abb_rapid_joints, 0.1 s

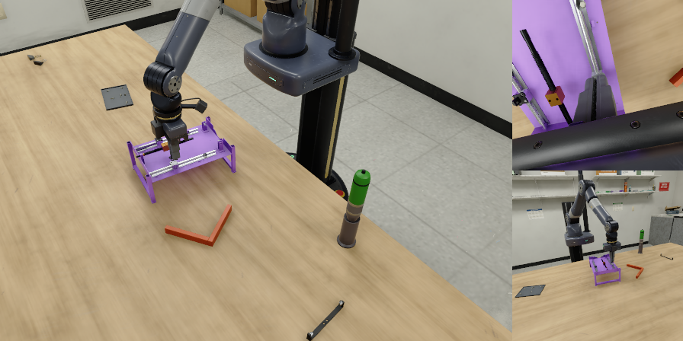R joints -18 61 68 0 50 -157, 579 168 123, 0 0 -100, 10 100 0, 2. Torso joints 590. Base. Camera 935 977 842, -46 -58 -67, -79 61 1
MoveAbsJ [-17.9,61.4,68.3,0.0,50.1,-156.5], vmax, fine, tool0;
g_MoveTo 2.3;
Set_torso [589.6];
Set_base [0.0,0.0,0.0];

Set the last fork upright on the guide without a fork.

MoveAbsJ [-17.7,61.6,67.8,0.0,50.5,-157.3], vmax, fine, tool0;
g_MoveTo 0.0;
